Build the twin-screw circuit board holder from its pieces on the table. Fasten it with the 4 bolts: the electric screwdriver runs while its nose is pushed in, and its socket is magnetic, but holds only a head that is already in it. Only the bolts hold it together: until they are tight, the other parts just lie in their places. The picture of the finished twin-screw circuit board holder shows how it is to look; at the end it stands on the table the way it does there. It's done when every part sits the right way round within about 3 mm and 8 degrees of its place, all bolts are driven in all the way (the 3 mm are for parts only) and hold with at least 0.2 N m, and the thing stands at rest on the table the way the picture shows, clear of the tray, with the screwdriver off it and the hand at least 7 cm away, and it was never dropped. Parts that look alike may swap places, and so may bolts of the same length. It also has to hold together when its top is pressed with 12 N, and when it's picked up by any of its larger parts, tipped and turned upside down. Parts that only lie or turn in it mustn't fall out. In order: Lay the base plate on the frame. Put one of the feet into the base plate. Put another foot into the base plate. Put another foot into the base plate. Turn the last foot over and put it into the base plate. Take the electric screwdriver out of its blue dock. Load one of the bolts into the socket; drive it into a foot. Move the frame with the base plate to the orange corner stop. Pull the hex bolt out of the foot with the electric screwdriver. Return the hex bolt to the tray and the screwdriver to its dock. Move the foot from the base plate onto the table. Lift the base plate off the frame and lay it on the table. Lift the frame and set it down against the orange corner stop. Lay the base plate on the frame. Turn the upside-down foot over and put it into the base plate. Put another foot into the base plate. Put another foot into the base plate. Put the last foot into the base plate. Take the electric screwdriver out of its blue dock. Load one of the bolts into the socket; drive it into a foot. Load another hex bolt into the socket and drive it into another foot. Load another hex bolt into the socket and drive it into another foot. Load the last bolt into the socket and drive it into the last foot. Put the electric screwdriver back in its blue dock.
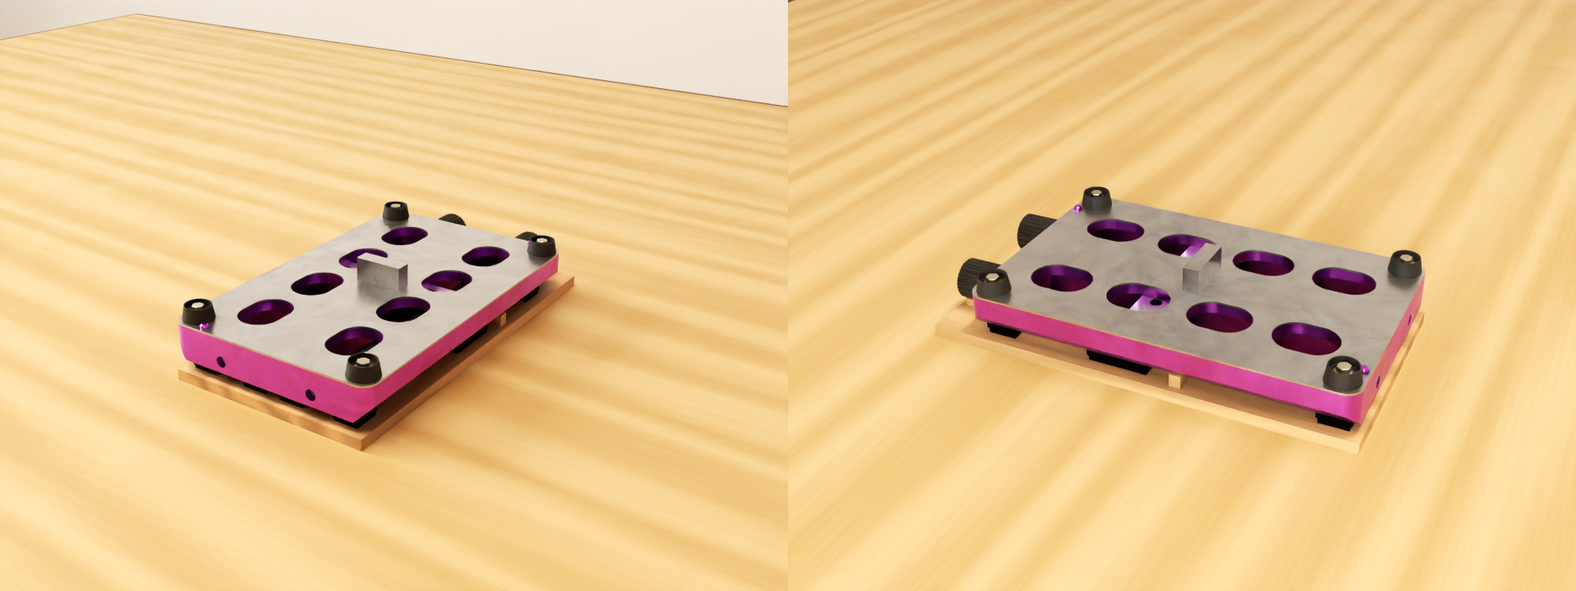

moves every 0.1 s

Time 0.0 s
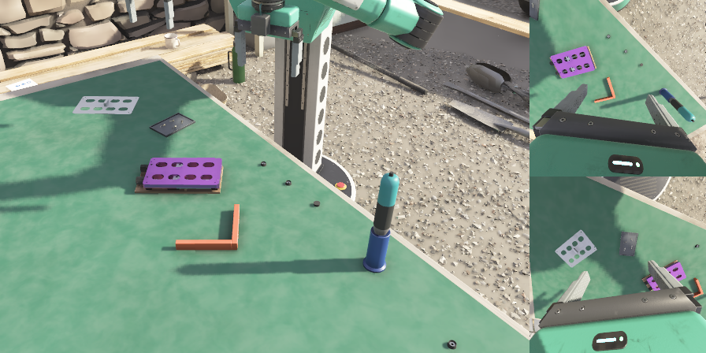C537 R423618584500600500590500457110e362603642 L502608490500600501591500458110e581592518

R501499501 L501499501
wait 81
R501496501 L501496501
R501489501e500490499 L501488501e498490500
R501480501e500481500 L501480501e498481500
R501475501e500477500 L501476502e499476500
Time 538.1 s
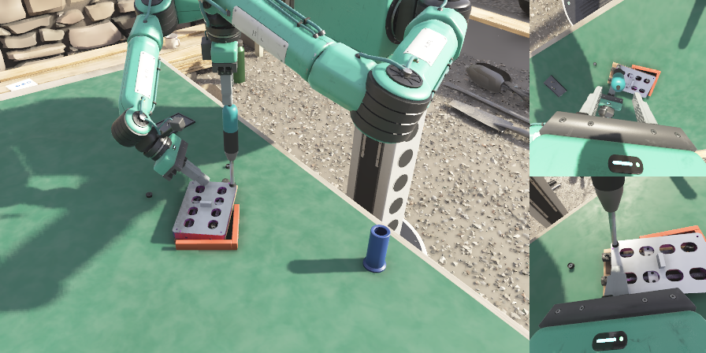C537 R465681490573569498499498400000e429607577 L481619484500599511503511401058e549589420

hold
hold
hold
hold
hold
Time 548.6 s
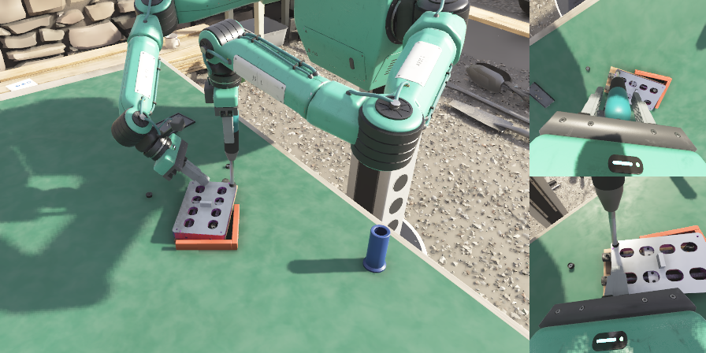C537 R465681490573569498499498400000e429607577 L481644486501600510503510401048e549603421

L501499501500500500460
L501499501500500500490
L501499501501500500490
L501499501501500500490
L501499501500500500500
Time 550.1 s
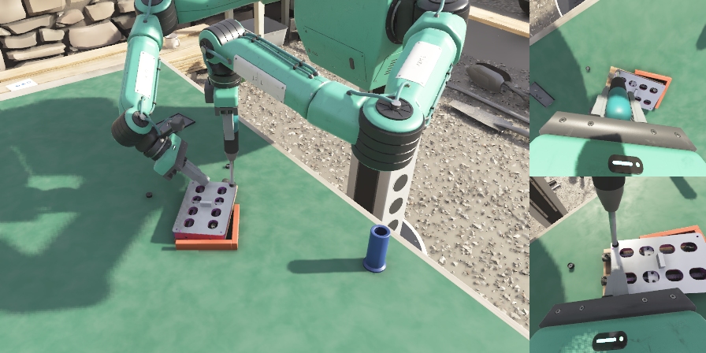C537 R465681490573569498499499400000e429607577 L481644486501600510503510401033e549603421

hold
hold
hold
hold
hold
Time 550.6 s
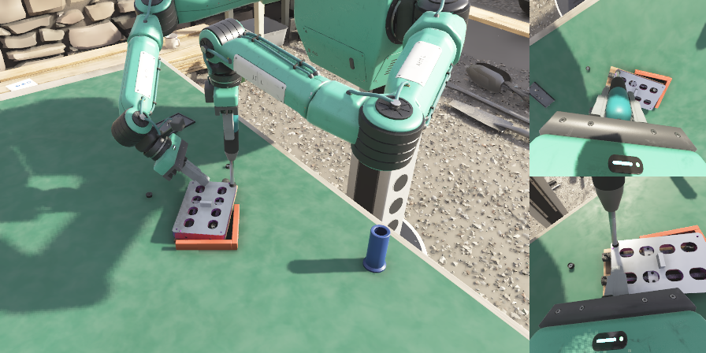C537 R465681490573569498499498400000e429607577 L481644486501600510503510400033e549603421

hold
hold
L501501500501500500500
L501501498502500500500
L502499496503500500500
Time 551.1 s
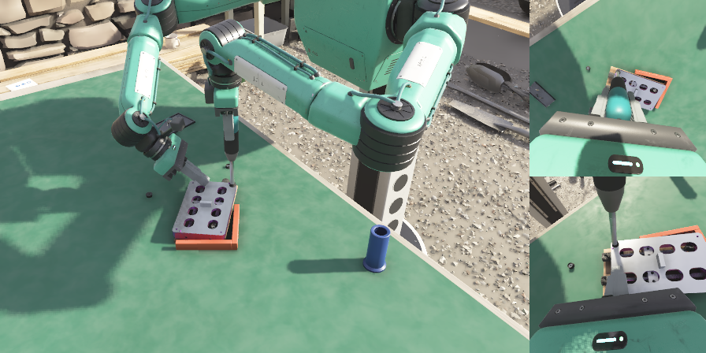C537 R465681490573569498499499400000e429607577 L481644486501599511503511401033e550603420

L502499494503500500500
L501500494503500499500
L501500493504500499500
L501500494
hold
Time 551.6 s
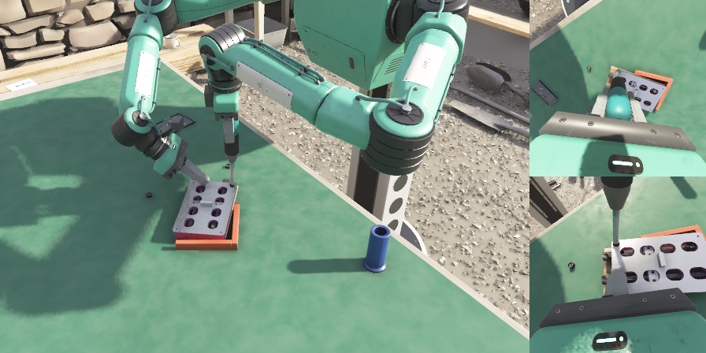C537 R465681491573569498499498400000e429607578 L481644484501599516503516401033e553604419

L501500496
hold
hold
hold
L500501497
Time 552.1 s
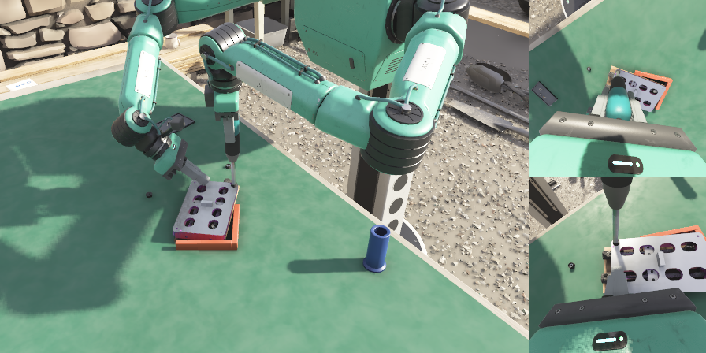C537 R465681491573569498499498400000e429607577 L481644484502599516502516401033e553604419

L500501496
hold
hold
hold
hold
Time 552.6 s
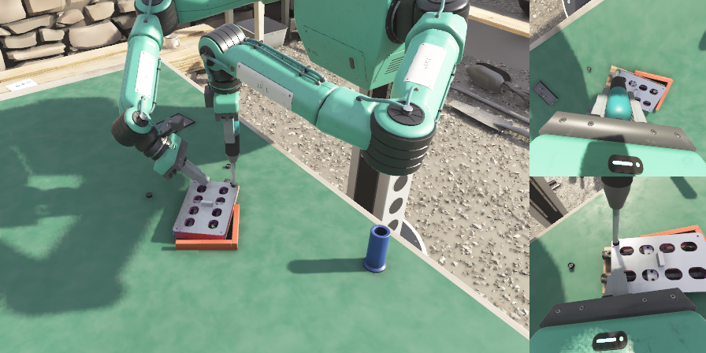C537 R465681491573569498499498400000e429607577 L481644483501599516503516401033e554604419

L501500497
hold
hold
hold
hold
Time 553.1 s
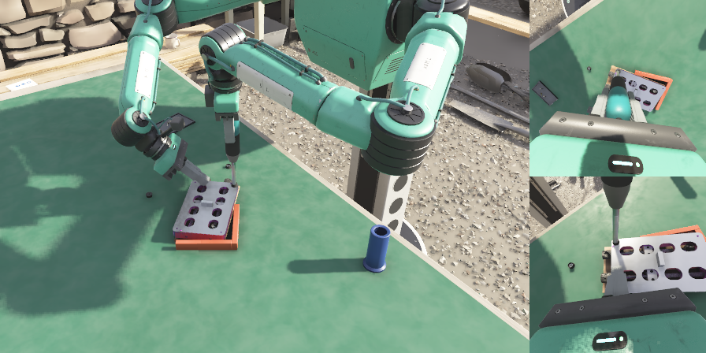C537 R465681491573569498499498400000e429607577 L481644484501599516503516401033e554604419

hold
hold
hold
hold
hold
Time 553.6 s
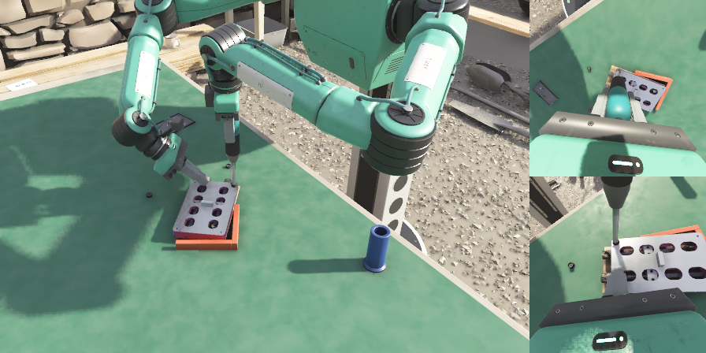C537 R465681491573569498499498400000e429607577 L481644484501599516503516401033e553604419

hold
hold
hold
hold
hold
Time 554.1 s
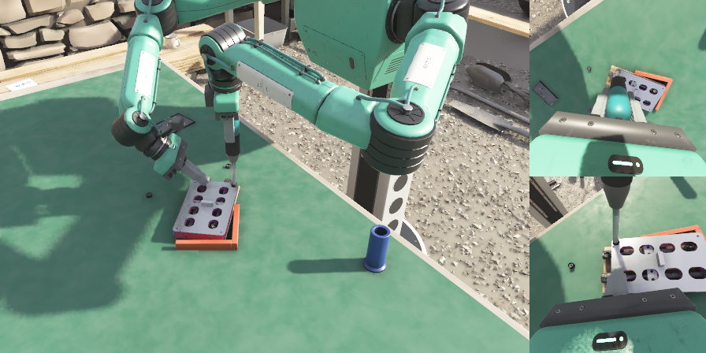C537 R465681491573569498499498400000e429607577 L481644484501599516503516401033e554604419

L501502497
L500501497
hold
hold
hold
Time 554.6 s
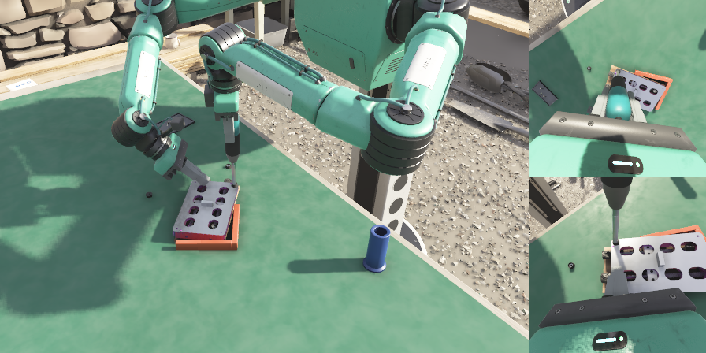C537 R465681491573569498499498400000e429607577 L481644484501599516503516401033e553604419

hold
hold
hold
L501501497
hold
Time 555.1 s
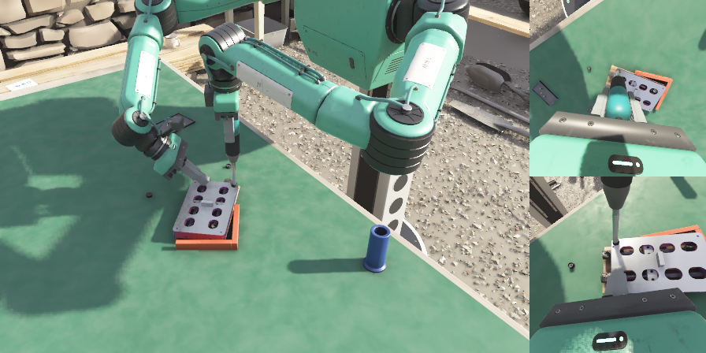C537 R465681491573569498499498400000e429607577 L481644484501599516503516401032e554604419

hold
L501501496502500500500
L502502493504500500500
L503502492504500500500
L503503492504499500500
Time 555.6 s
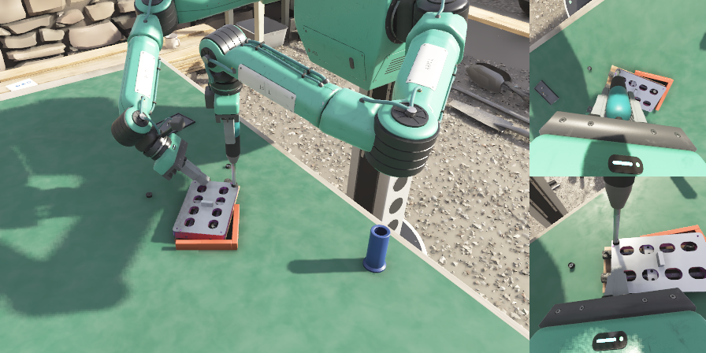C537 R465681491573569498499498400000e429607577 L481644483501598519502518402033e555605418

L504502491504500500500e510502496
L504502491506500499500
L503501494
L503502498
L502501500
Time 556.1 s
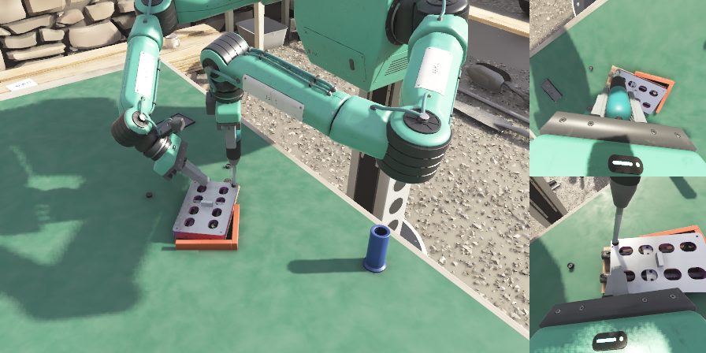C537 R465681490573569498499499400000e429607577 L482644480500597525503525403033e559606417

L502500500
hold
L502502500
L502501500
hold
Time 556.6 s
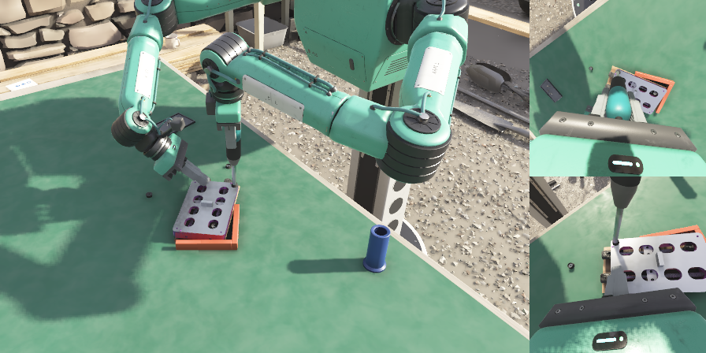C537 R465681490573569498499499400000e429607578 L482644480500597525503525403032e560606417

hold
hold
hold
L502500499499500500500
hold
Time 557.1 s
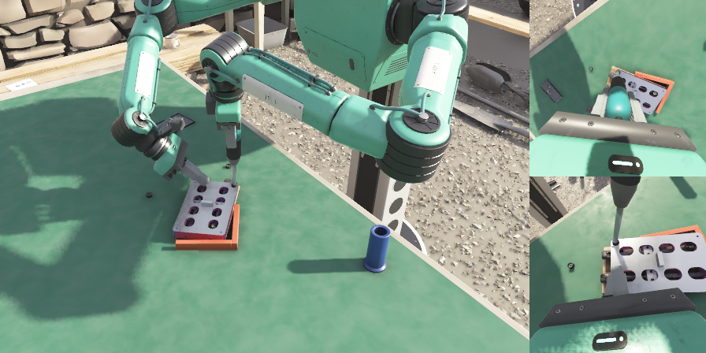C537 R465681490573569498499499400000e429608578 L482644480500597525503525403033e559606417

hold
hold
hold
hold
hold
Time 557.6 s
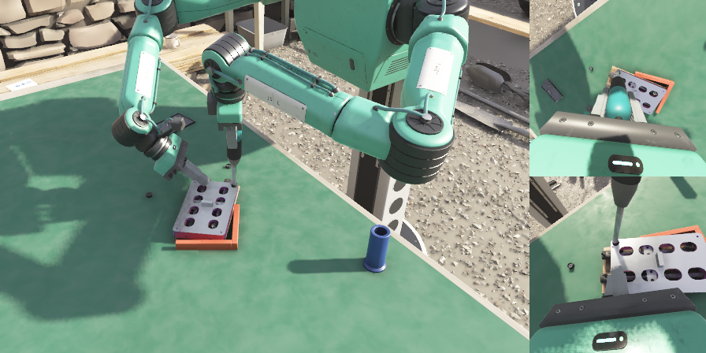C537 R465681490572569498499499400000e429608578 L483644479500597526503526403033e560606417

L500500501
hold
hold
hold
hold
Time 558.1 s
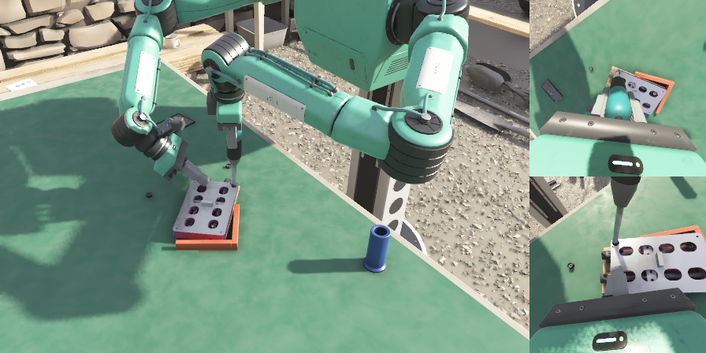C537 R465681490573569498499499400000e429608578 L482644480500597526503526403033e560606417

hold
hold
hold
hold
hold
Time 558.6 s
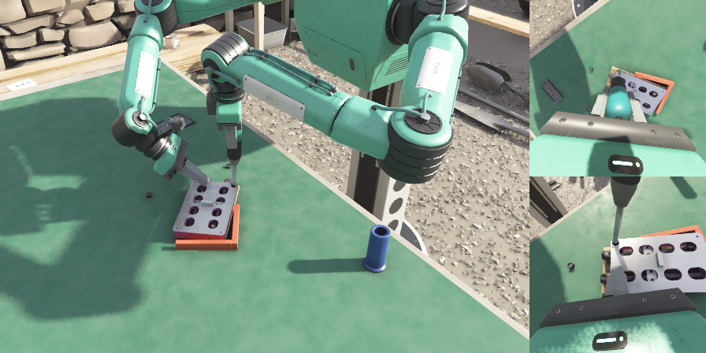C537 R465681490573569498499499400000e429608578 L482644480501597526503526403033e560606417

hold
hold
L500502500
L500501500
hold
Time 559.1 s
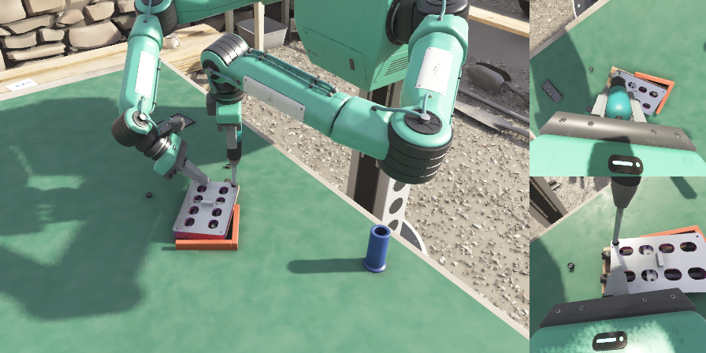C537 R465681490573569498499499400000e429608578 L482644480501597526503526403032e560606417

hold
hold
hold
hold
hold
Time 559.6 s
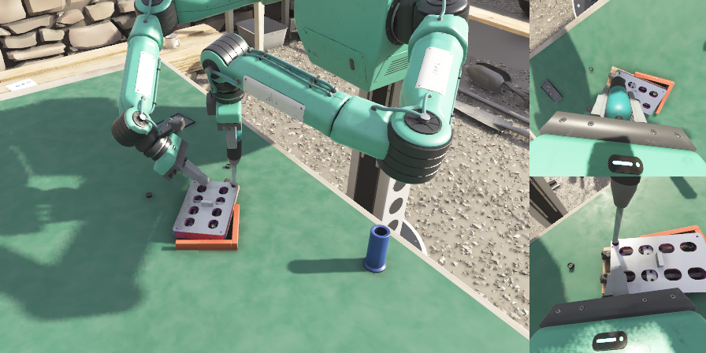C537 R465681490573569498499499400000e429608578 L482644480501597526503526403033e560606417

hold
hold
hold
hold
hold
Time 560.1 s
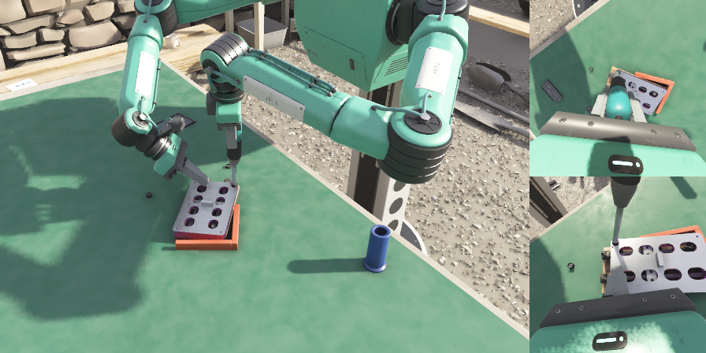C537 R465681490573569498499499400000e429608578 L482644480501597526503526403033e560606417

hold
hold
L501501500
L501500500
hold
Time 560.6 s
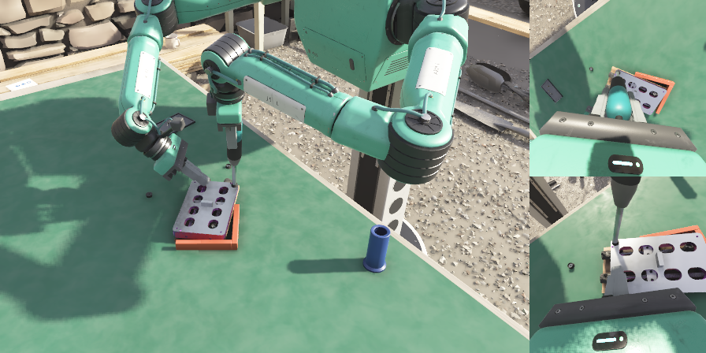C537 R465681490573569498499499400000e429608578 L482644480500597526503526403033e560606417

L500500501
hold
hold
hold
hold
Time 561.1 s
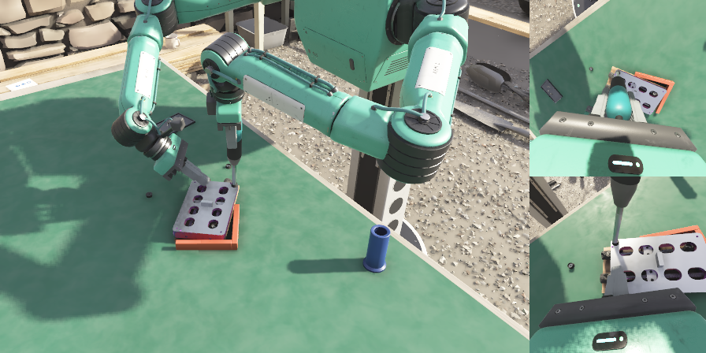C537 R465681490573569498499499400000e429608578 L482644480501597526503526403033e560606417

hold
hold
L500501500
L500500500
hold
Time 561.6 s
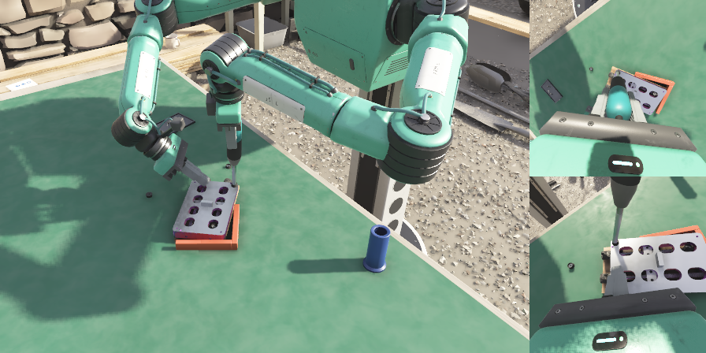C537 R465681490573569498499499400000e429608578 L482644480501597526503526403033e560606417

hold
hold
hold
hold
hold
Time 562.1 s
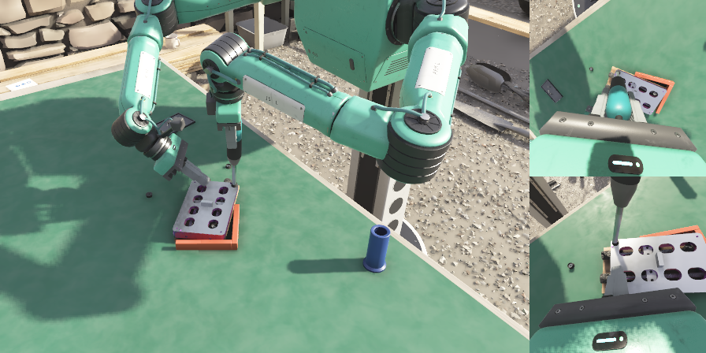C537 R465681490573569498499499400000e429608578 L482644480501597526503526403033e560606417

L501501501
L501500500
hold
hold
hold
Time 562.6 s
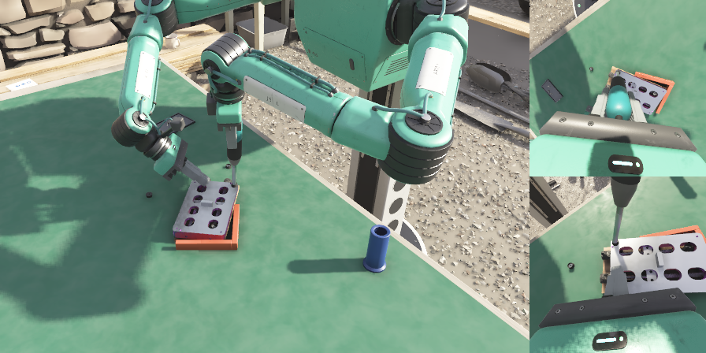C537 R465681490573569498499499400000e429608578 L482644480500597526503526403032e560606417

L500500501
hold
hold
hold
hold
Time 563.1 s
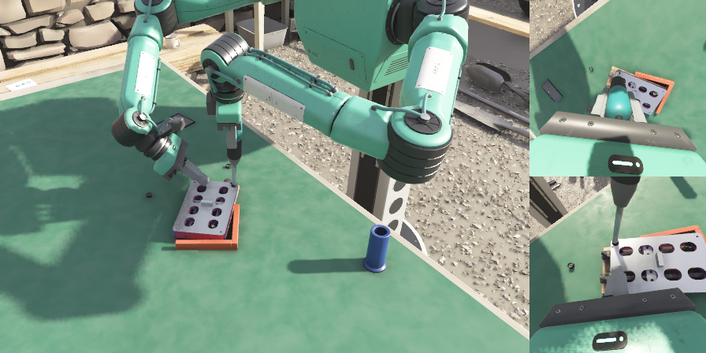C537 R465681490573569498499499400000e429608578 L482644480500597526503526403033e560606417

hold
hold
hold
R501501501
R501503501
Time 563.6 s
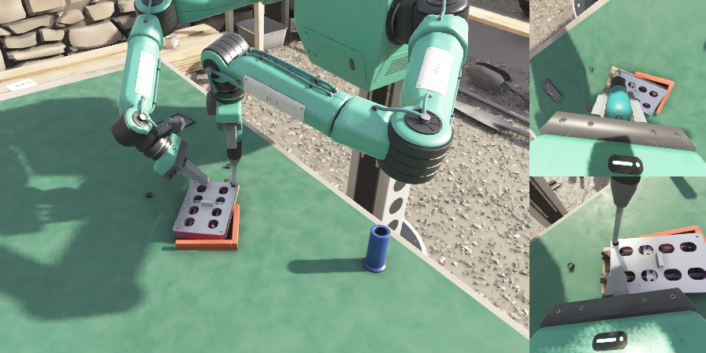C537 R465681490573569498499499400000e429608578 L482644480500597526503526403033e560606417

R501504501
R500505501
R500506502
R501507502
hold
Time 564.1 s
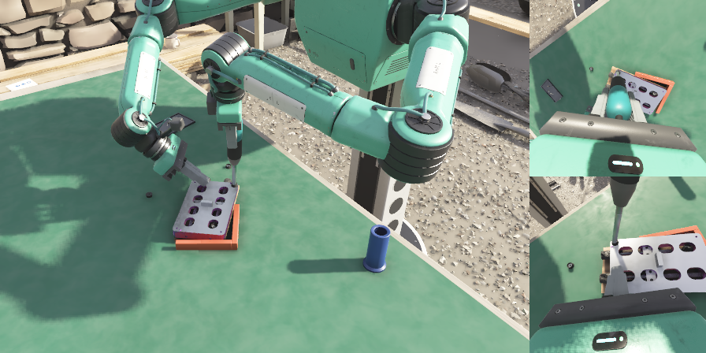C537 R465682490573568498499498400000e429608577 L482644480500597526503526403033e560606417

hold
hold
hold
hold
hold
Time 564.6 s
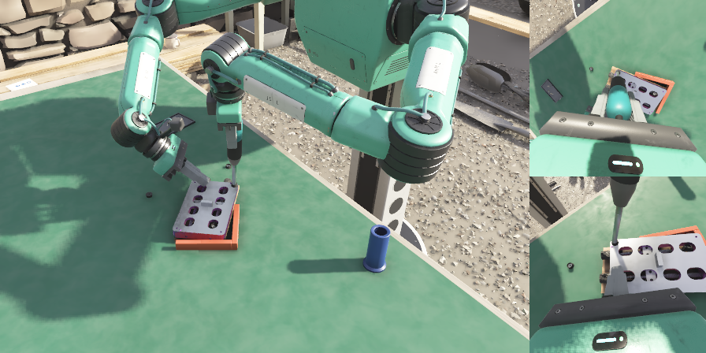C537 R465682490573568498499498400000e429608577 L482644480500597526503526403033e560606417

hold
hold
hold
L500499500
L501498500
L501497500
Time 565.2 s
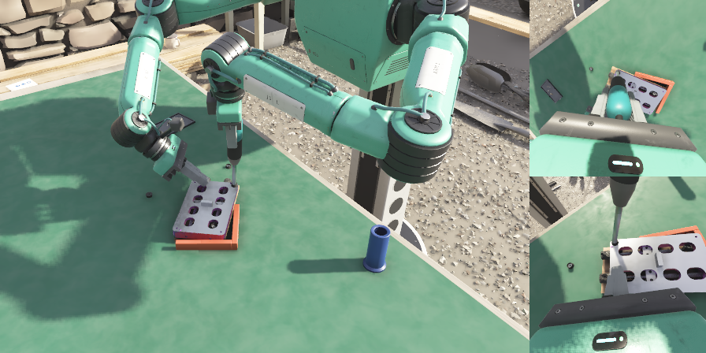C537 R465682490573568498499498400000e429608577 L482644480500597525503525403033e560606417

L501496499
L500494499
L500493498
L500492498
R501499501500500500500 L501500500
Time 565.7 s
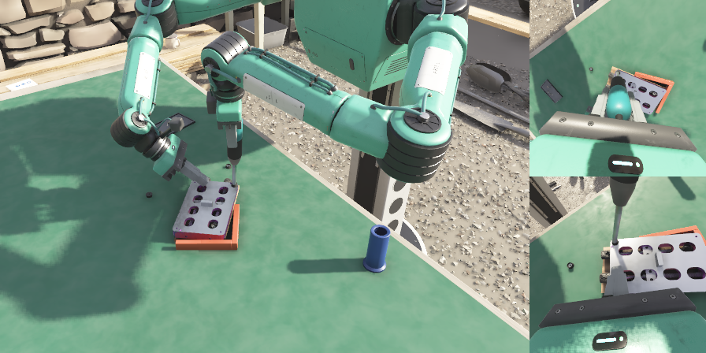C537 R465682490573568498499498400000e429608578 L483644480501597525503525403033e560606417

L501500500499500500500
hold
hold
hold
hold
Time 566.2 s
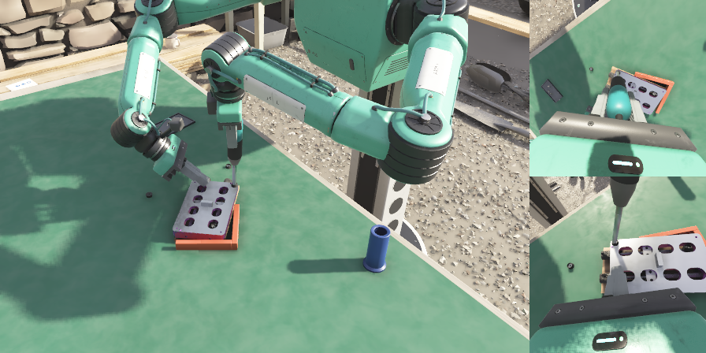C537 R465681490573568498499498400000e429608578 L483644480500597525503525403033e560606417

L501499501
hold
hold
hold
hold
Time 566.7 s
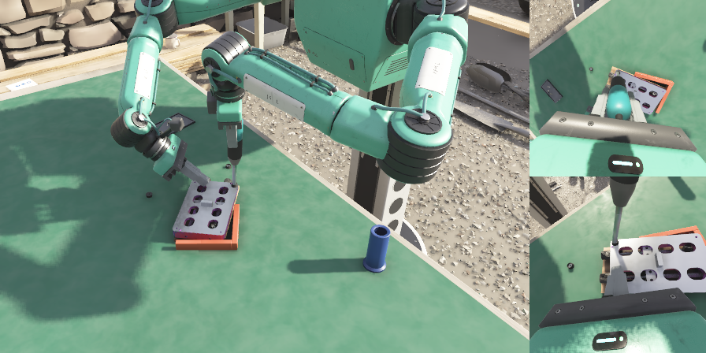C537 R465681490573568498499498400000e429608578 L483644480500597525503525403033e560606417

hold
L500500500
hold
hold
L501499501
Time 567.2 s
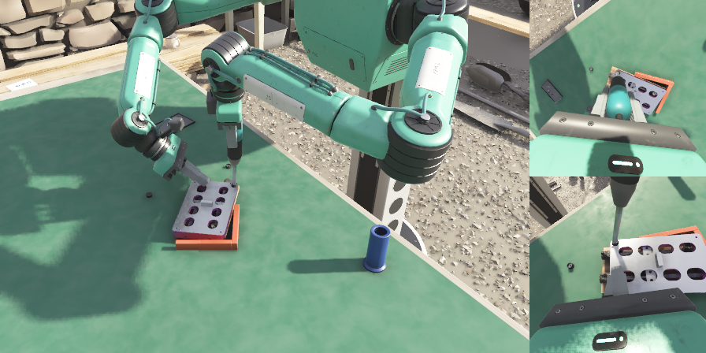C537 R465681490573568498499498400000e429608578 L483644480501597525503525403032e560606417

hold
hold
hold
hold
hold
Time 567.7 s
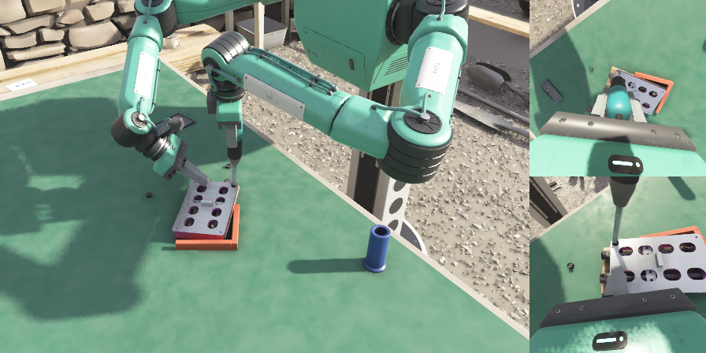C537 R465681490573568498499498400000e429608578 L483644480500597525503525403033e560606417

hold
hold
hold
hold
hold
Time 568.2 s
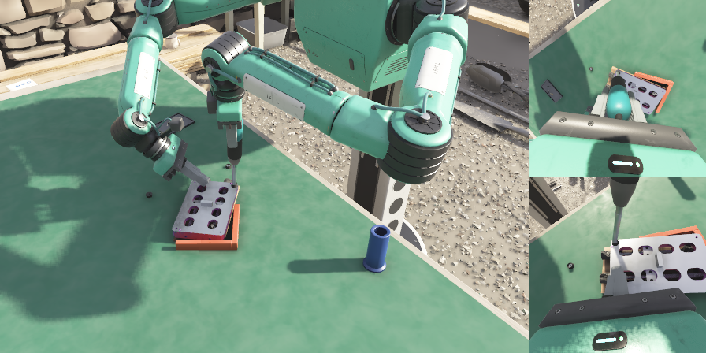C537 R465681490573568498499498400000e429608578 L483644480500597525503525403033e560606417

hold
L500501500
L501500500
hold
hold
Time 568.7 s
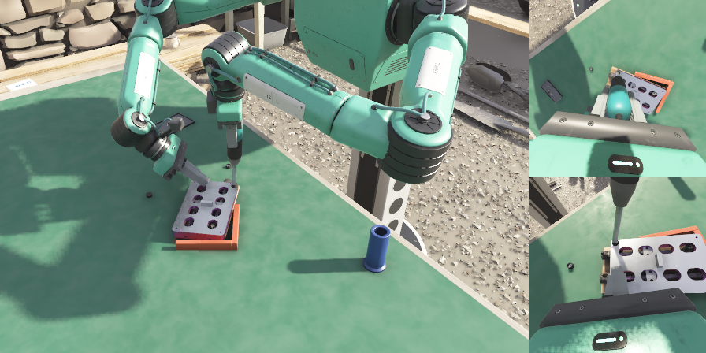C537 R465681490573568498499498400000e429608578 L483644480500597525503525403032e560606417

hold
hold
L500501501
L500500500
hold
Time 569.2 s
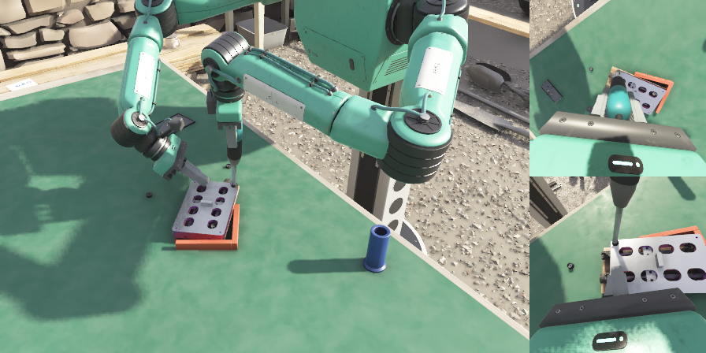C537 R465681490573568498499498400000e429608578 L483644480501597525503525403033e560606417

hold
hold
hold
L501500501
hold
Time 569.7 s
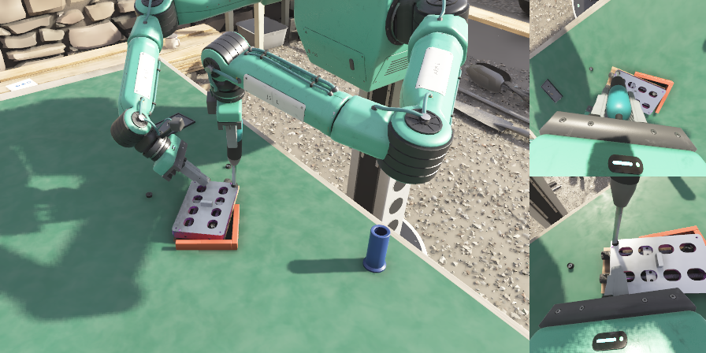C537 R465681490573568498499498400000e429608578 L483644480500597525503525403033e560606417

hold
hold
hold
hold
hold
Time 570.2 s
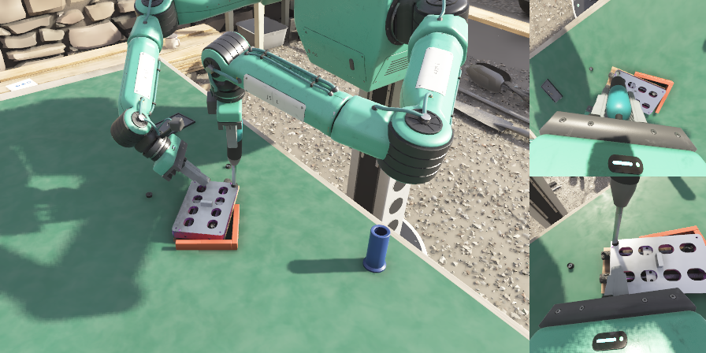C537 R465681490573568498499498400000e429608578 L483644480500597525503525403033e560606417

hold
L500501501
L501500501
hold
hold
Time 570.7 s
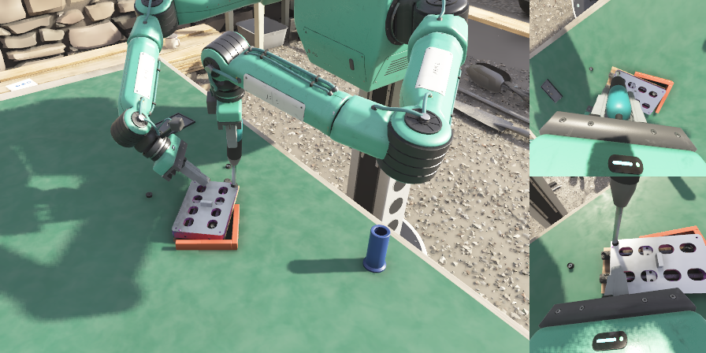C537 R465681490573568498499498400000e429608578 L483644480500597525503525403033e560606417

hold
hold
R500501501 L500500500
R500504501
R500506501
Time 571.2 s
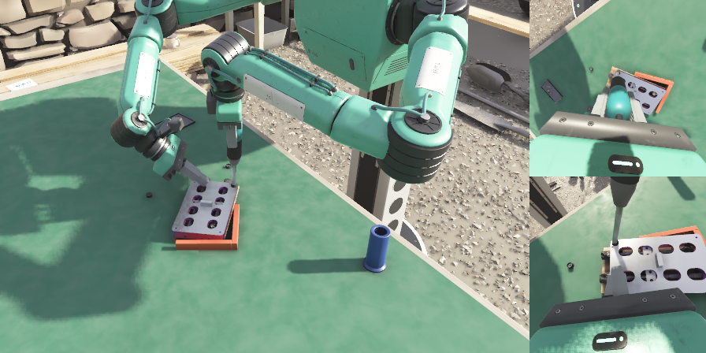C537 R465681490573568497498498400000e429608578 L483644480500597525503525403033e560606417

R501509501
R501511501
R501513502
R501514502 L500500500499500499500
hold
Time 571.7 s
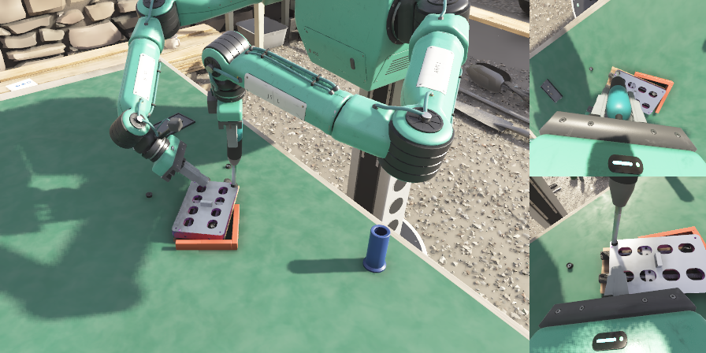C537 R465682490574567497499497400000e430610577 L483644480500597525503525403033e560606417

hold
hold
hold
hold
hold
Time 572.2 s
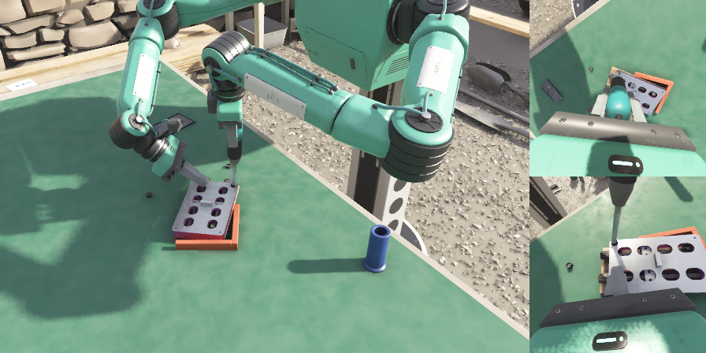C537 R465682490575567497498497400000e430610577 L483644480500597525503525403033e560606417

hold
hold
hold
hold
hold
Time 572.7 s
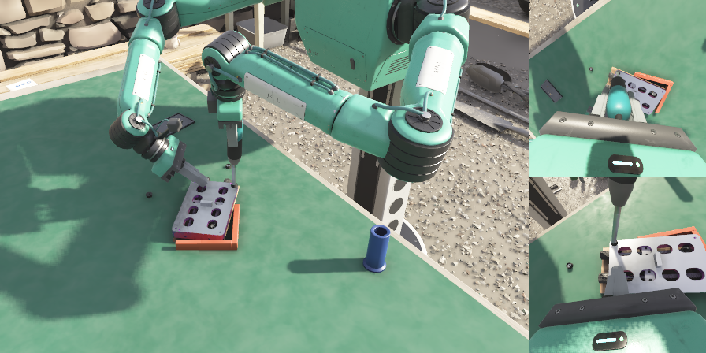C537 R465682489575567497498497400000e430610577 L483644480500597525503525403033e559606417

R501515502
L500502499
R502516503
L500500499
hold
